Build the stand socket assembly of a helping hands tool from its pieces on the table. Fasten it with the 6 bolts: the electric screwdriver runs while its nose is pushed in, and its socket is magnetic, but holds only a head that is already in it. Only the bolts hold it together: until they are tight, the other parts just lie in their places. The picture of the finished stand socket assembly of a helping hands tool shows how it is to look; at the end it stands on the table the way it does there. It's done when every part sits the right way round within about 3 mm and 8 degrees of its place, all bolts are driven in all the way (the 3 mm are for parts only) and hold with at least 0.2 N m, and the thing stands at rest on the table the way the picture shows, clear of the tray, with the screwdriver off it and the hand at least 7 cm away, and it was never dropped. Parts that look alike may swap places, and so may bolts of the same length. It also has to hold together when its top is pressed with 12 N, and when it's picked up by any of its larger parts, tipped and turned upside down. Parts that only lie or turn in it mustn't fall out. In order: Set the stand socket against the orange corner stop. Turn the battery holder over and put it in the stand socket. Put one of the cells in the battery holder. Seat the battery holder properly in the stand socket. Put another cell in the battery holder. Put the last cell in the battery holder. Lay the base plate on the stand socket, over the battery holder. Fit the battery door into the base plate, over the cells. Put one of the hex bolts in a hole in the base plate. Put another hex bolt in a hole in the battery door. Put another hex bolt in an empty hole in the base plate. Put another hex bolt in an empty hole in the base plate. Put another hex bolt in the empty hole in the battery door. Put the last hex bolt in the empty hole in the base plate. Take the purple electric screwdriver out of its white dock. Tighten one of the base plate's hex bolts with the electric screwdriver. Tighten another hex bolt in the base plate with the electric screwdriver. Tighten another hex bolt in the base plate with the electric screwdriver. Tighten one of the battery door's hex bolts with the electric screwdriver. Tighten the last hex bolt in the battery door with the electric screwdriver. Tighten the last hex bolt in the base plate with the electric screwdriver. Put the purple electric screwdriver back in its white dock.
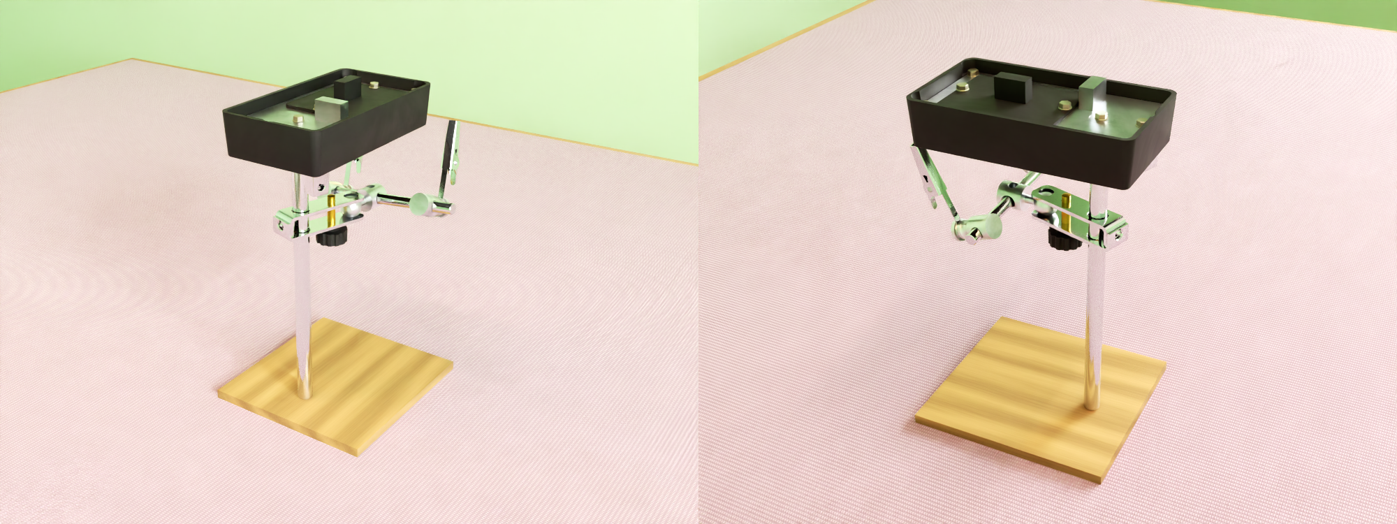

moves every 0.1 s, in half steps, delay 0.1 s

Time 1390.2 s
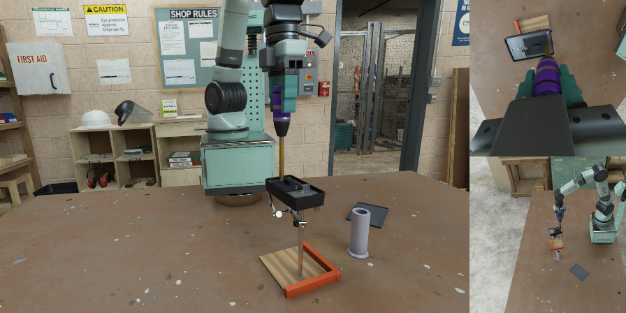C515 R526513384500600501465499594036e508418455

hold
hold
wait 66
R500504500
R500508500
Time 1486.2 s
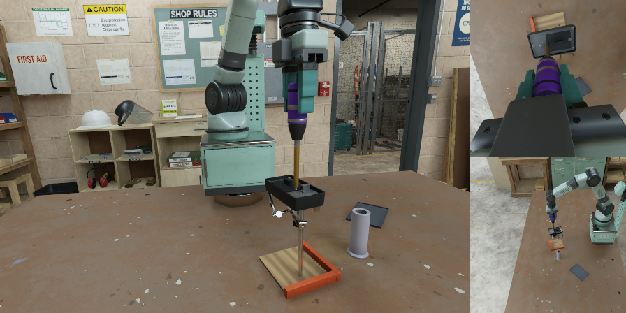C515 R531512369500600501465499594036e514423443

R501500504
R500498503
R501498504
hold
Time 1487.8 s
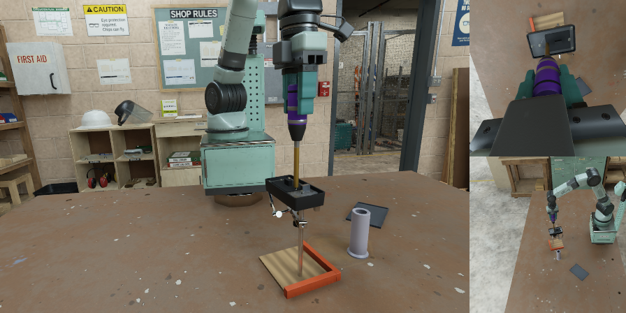C515 R531513370500600500465500594036e514423444

hold
hold
hold
hold
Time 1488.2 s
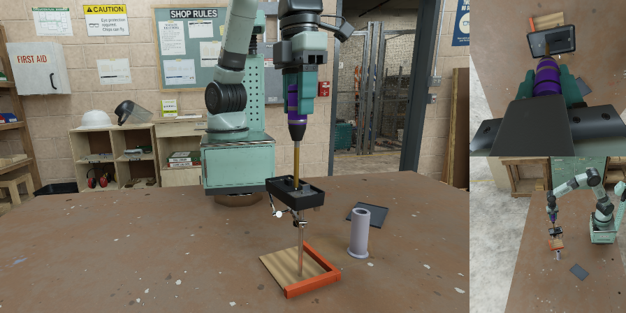C515 R531513370500600500465500594036e514423444

hold
hold
hold
hold
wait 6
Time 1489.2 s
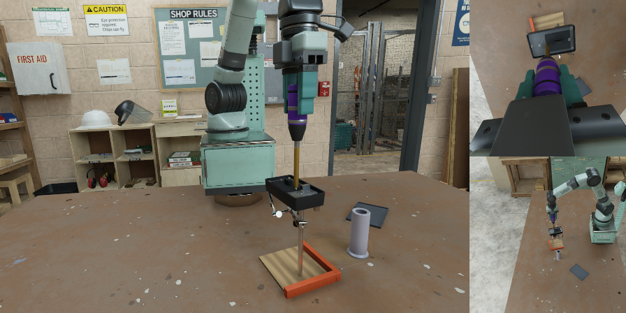C515 R531513370500600500465500594036e514423444

hold
hold
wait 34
R500502500
R500506500
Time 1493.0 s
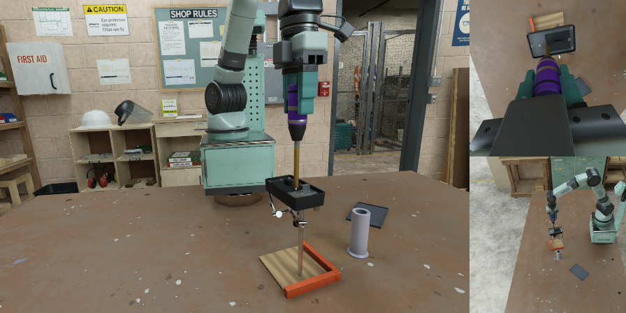C515 R531513370500600500465500594036e514423443

R498508501
R498510501
R498510501
hold
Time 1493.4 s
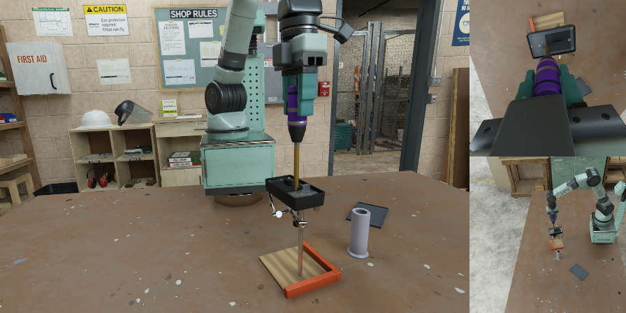C515 R531514370500600500465500594036e514423443

R500508500
hold
R501508502
hold
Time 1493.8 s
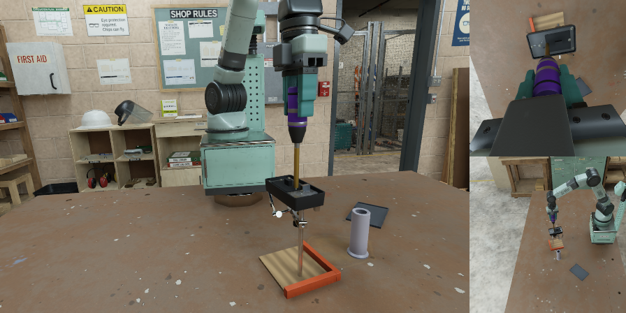C515 R531514370500600500465500594036e514423443

R500508500
R500508500
R498510501
hold
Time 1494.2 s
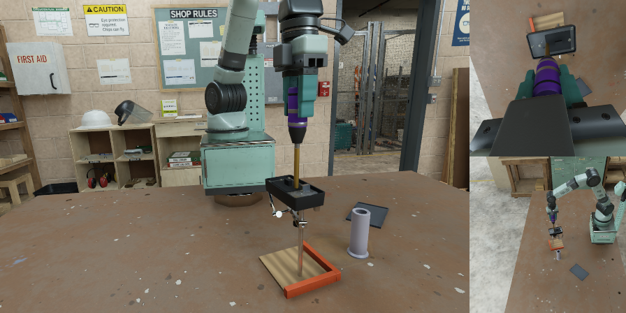C515 R531514370500600500465500594036e514424443

hold
R500508500
hold
hold
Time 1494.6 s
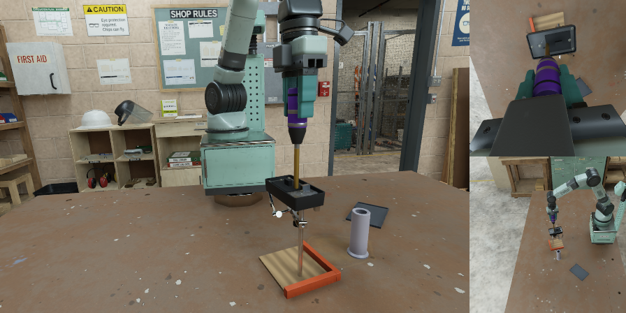C515 R531514370500600500465500594036e514424443

hold
R501510502
hold
hold
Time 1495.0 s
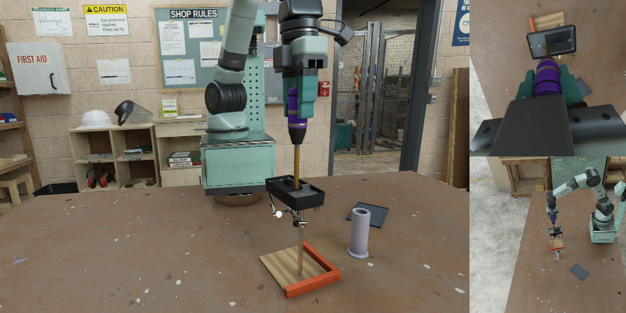C515 R531515370500600500465500594036e515424443

hold
hold
R500510500
hold
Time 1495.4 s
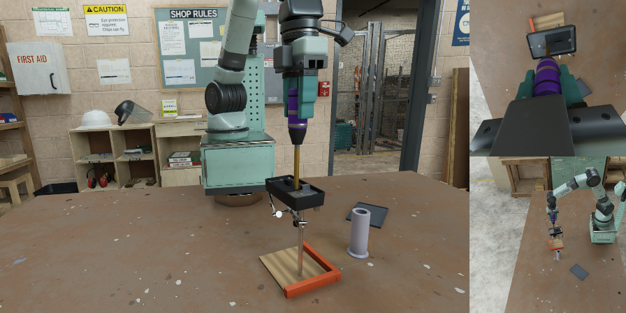C515 R531515370500600500465500594036e515424443

hold
R498512501
hold
hold
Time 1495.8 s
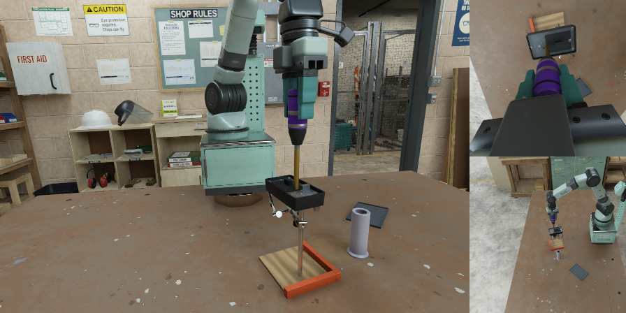C515 R531515370500600500465500594036e514424443

R501512502
hold
hold
R500512500
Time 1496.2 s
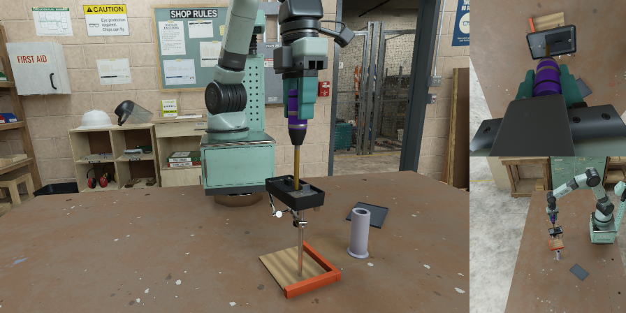C515 R531515370500600500465500594036e515424443

hold
hold
hold
hold
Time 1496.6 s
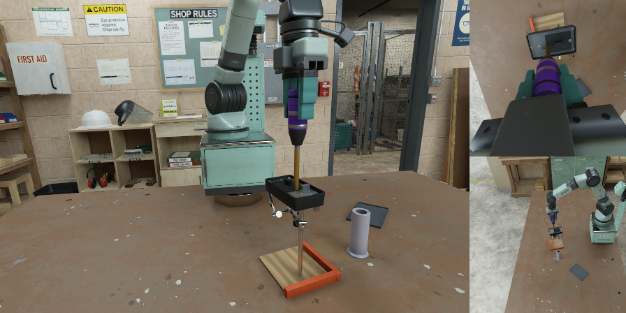C515 R531515370500600501465499594036e515424443

hold
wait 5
R501504502500496500500
R501496502500492500500
R501492502
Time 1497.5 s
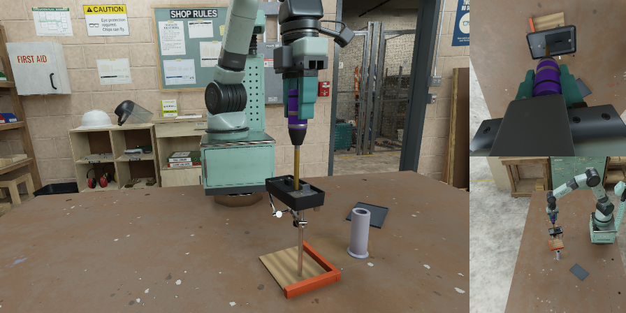C515 R531514370500600500463500593036e514424443

R500492500500496500500
R500492500
R500490500
R500492500
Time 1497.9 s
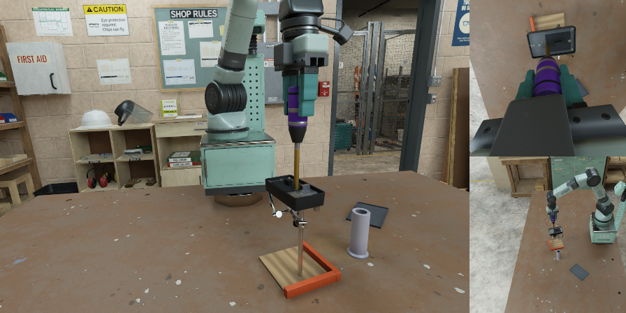C515 R531513370500600500461500592036e514423443

hold
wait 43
R500496500
R499492498
R499486496
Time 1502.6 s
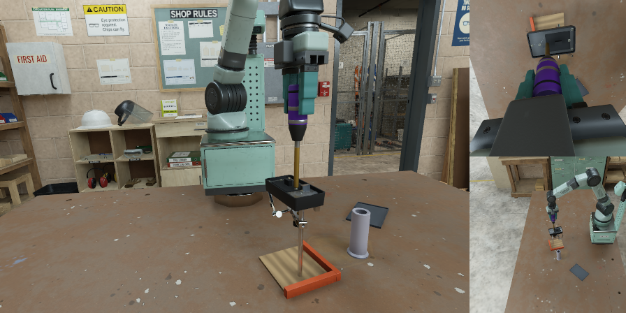C515 R531512370500600500461500592036e514423444

R499482493500502500500
R500478487500504500500
R501478482500506500500
R502484480
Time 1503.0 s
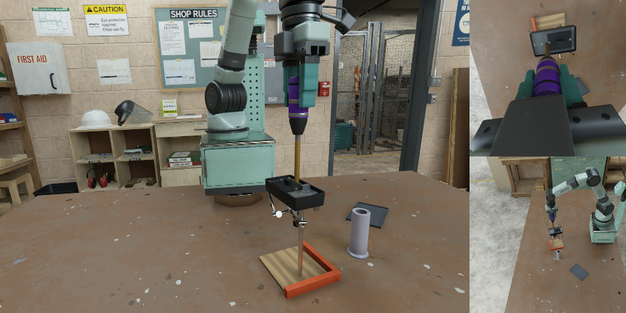C515 R531509367500600500463500593036e514424443

R502490483500504500500
R502496486
hold
hold
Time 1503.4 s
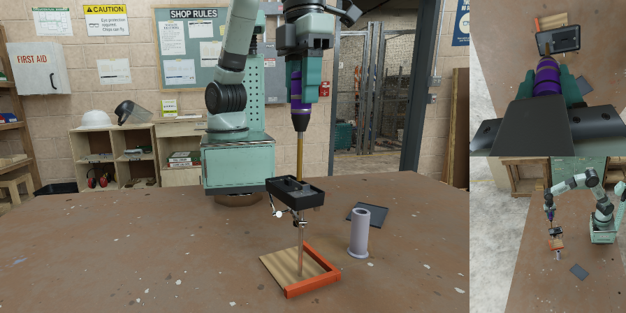C515 R531508364500600500465499594036e515425441

hold
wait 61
R501502502
R504508502
R505510503
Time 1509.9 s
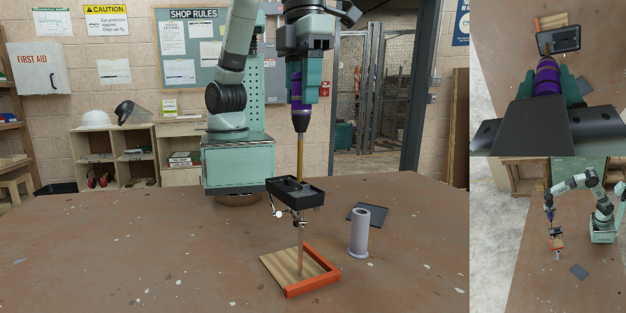C515 R532509365500600500465500594036e515425441

R505510503
R504510502
R503510500
R503510500
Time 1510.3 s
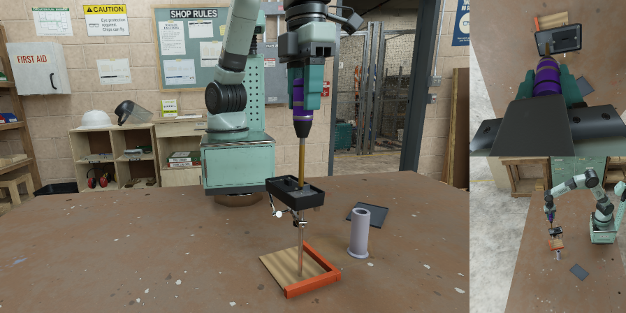C515 R533511365500600500465500594036e516425440

R503508500
R503508500
R500506500
R498508501
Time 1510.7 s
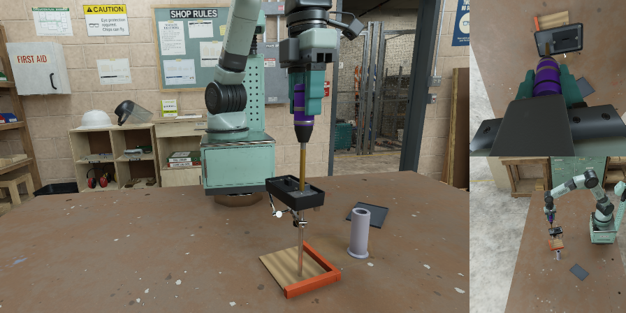C515 R533513365500600500465500594036e516425440

R498510501
R498512501
R500512500
hold
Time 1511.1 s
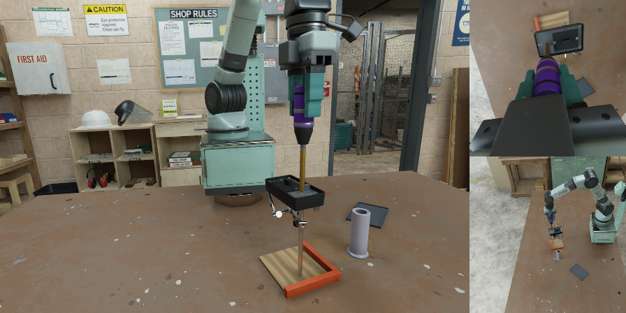C515 R533514365500600500465500594036e516426440

R500510500
hold
hold
hold
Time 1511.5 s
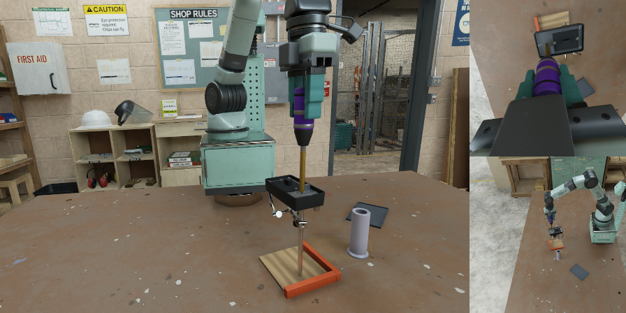C515 R533514365500600500465500594036e516426439

hold
R498510501
hold
hold
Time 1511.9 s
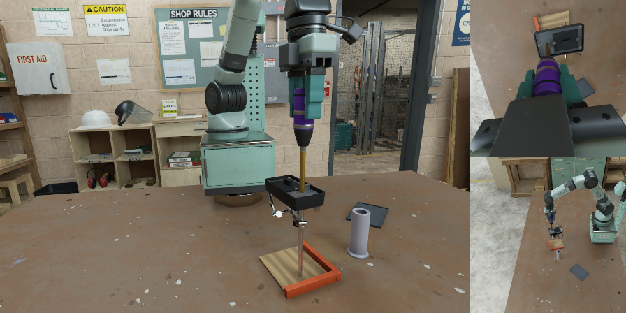C515 R533515365500600500465500594036e516426439

R500508500
hold
hold
hold
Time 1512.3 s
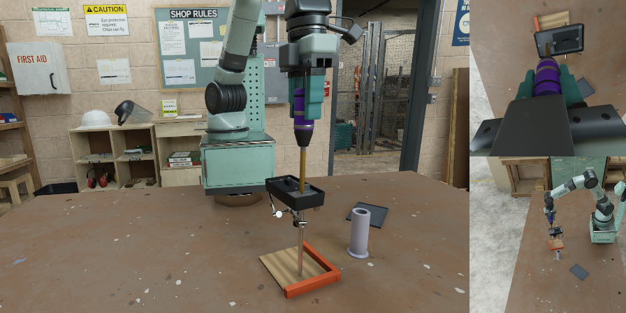C515 R533515365500600500465500594036e516426439

hold
R500510500
hold
hold
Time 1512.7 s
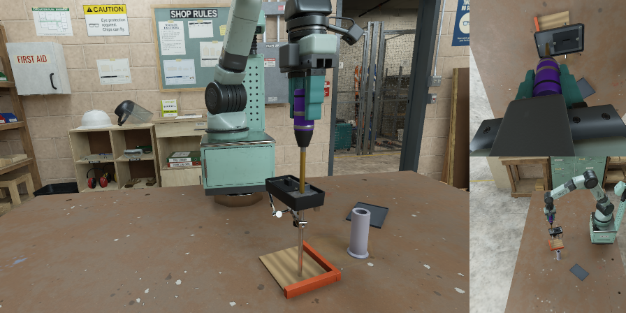C515 R533515365500600500465499594036e517426439

hold
hold
R500510500
hold
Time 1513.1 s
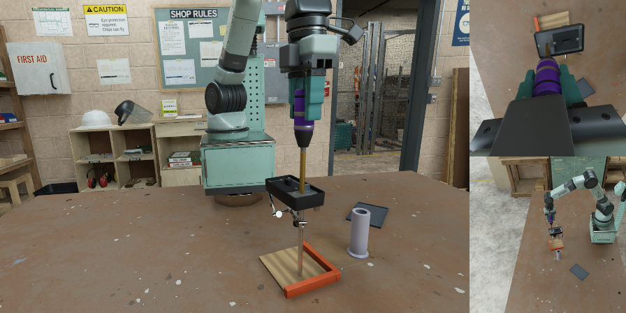C515 R533515365500600500465499594036e517426439

hold
hold
R500510500
hold
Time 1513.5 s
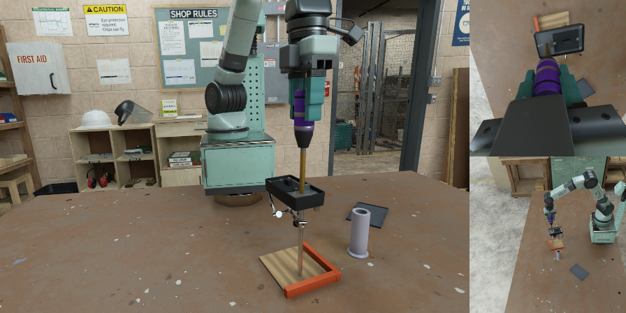C515 R533515365500600501465499594036e517426439

R500510500
hold
R500510500
R498512501
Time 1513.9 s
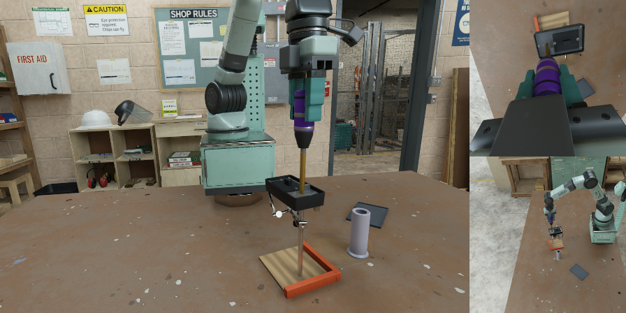C515 R533516365500600501464499593036e517426439

hold
hold
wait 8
R498506501500498500500
R498498501500494500500
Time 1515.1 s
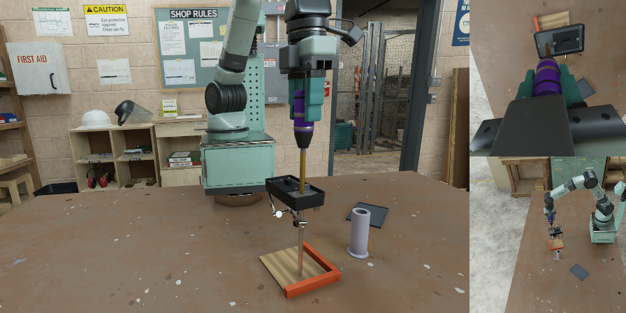C515 R533516365500600500465500594036e516426439

R498494501500492500500
R498494501
R498494501
R500490500
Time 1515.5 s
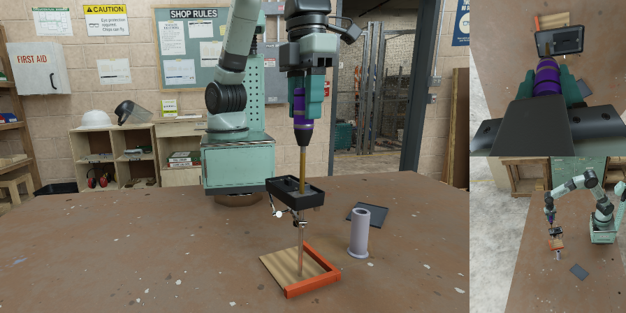C515 R533514365500600500461500592036e516426439

hold
hold
hold
hold
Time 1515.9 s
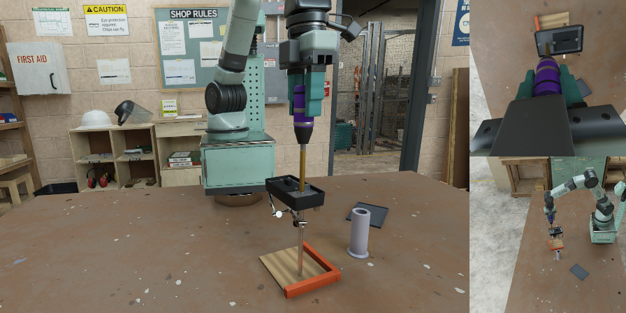C515 R533514365500600500461500592036e516426440

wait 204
R500496500
R500490500
R506482501
R517476505500498500500
R530470509500496500500
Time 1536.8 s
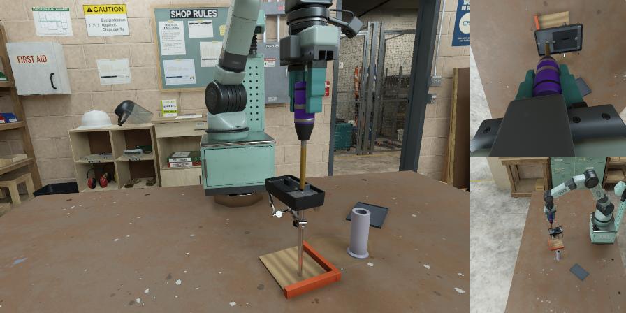C515 R534511365500600500461500592036e516425440

R548464515500492500500
R563466518500490500500
R578476530500490500500
R583494536500490500500
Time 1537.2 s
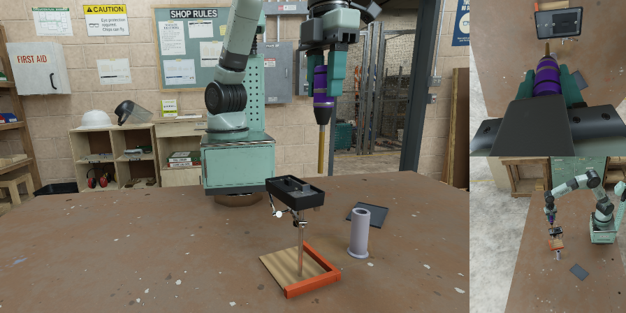C515 R544505369500600500456500590036e517425443

R589514541500488500500
R583536539500488500500
R574556538500488500500
R562568535500490500500
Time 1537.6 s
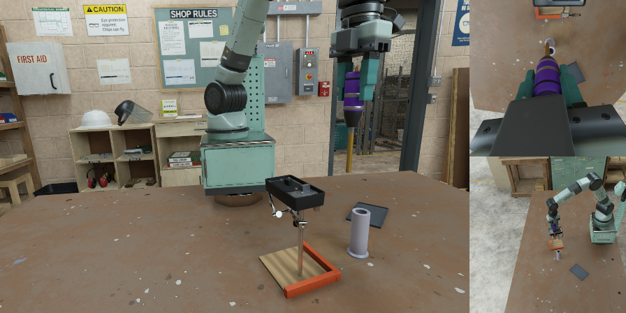C515 R562509377499600500449500586036e523426445

R550574534502492499500
R538570528502494499500
R526558520500496500500
R516544513
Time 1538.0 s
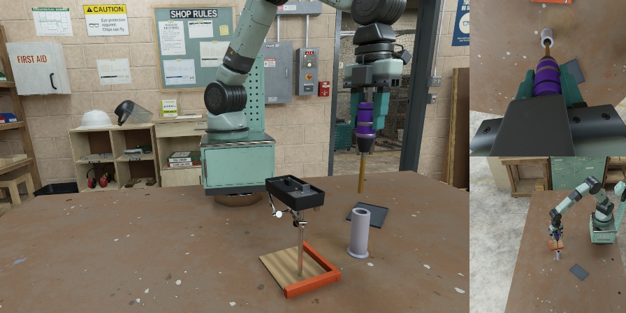C515 R572525383500600501444499583036e530429444

R507526505
R503512503
hold
hold
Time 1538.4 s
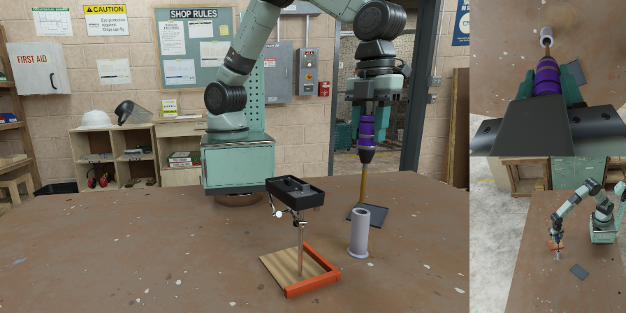C515 R573530385500600500444499583036e533431443

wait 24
R500502500
R500508500
R500520500
R502530499
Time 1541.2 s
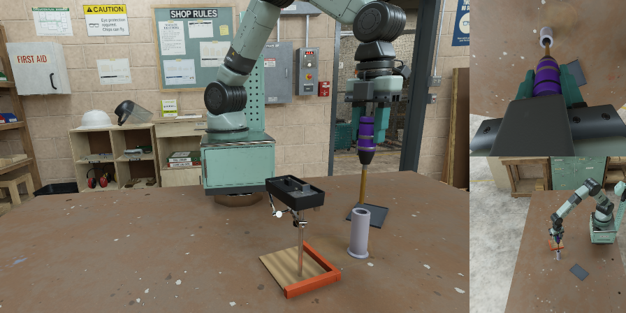C515 R573531385499600501444499583036e533431442

R502544499
R502554499
R500562500
R500566500
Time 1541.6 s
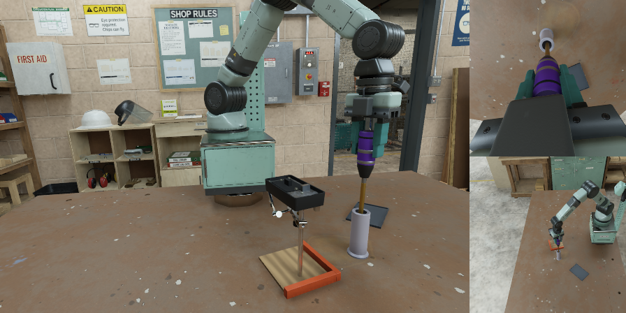C515 R574542384499600500444499583036e537436438

R500564500
R502558499
R500544500
R499532498
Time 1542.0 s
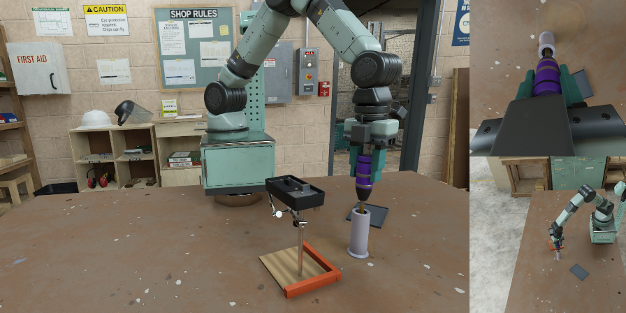C515 R574555384499600500444499583036e541441434

R499518498
R500510500
R501504502
hold
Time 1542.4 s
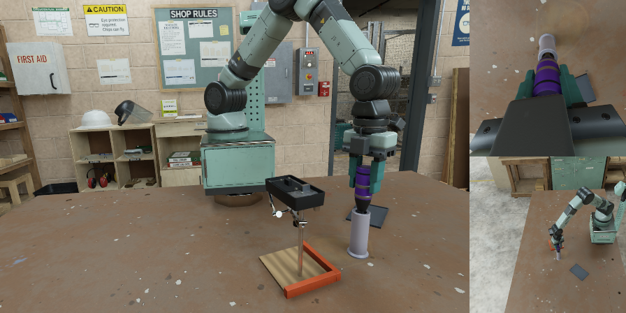C515 R573559384499600500444499583036e542443433

R500498500
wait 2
R500498500
R500500500
R498504501
R498506501
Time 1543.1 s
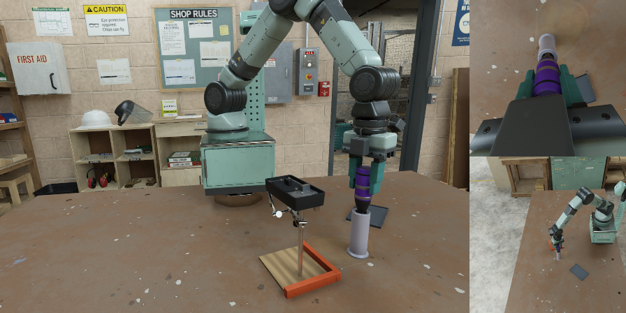C515 R573559384499600500444499583036e542443433

R498506501
R500506500
R500506500
R500506500
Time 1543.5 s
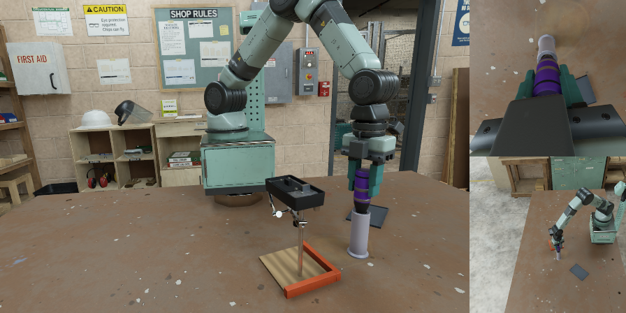C515 R573561385499600500444499583036e542443432

R500506500
R500506500
R498506501
R500498500
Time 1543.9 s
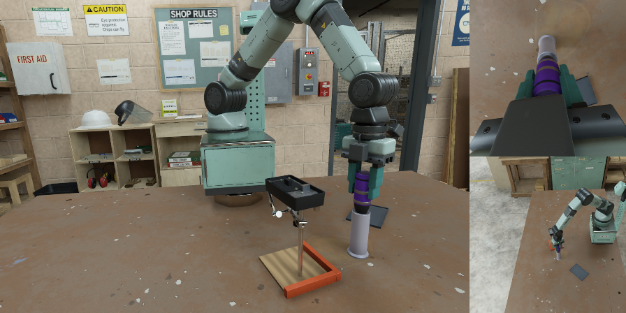C515 R573562384499600500444499583036e543444431

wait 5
R498500501500500500524
hold
hold
hold
hold
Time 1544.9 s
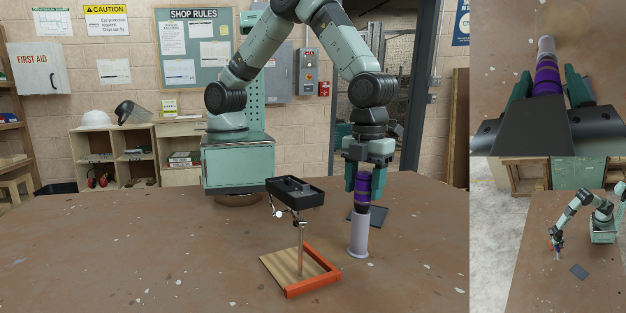C515 R573562385500600500444499583060e542444432

hold
hold
R500494500
R502486499
R502472499
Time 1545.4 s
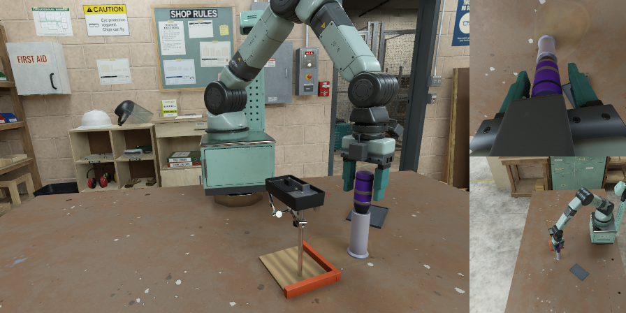C515 R573561385499600500444499583060e542443432

R501460502
R500448500
R500442500
R499444498
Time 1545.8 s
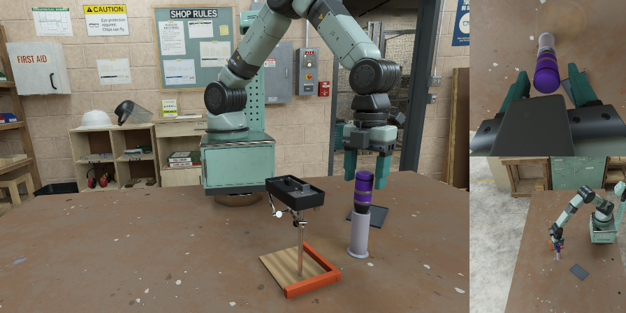C515 R573554385500600500444499583060e540440435

R500450500
R500464500
R500476500
R500488500
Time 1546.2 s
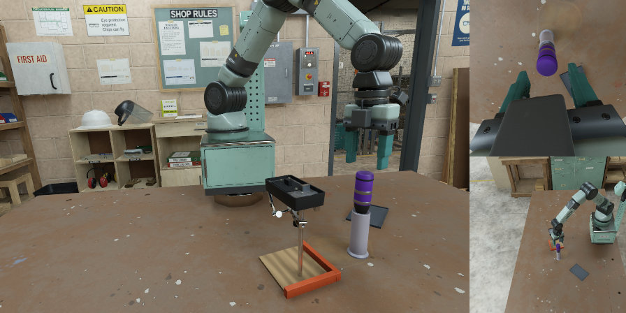C515 R573544385500600500444499583060e537435438

hold
hold
R500500500
hold
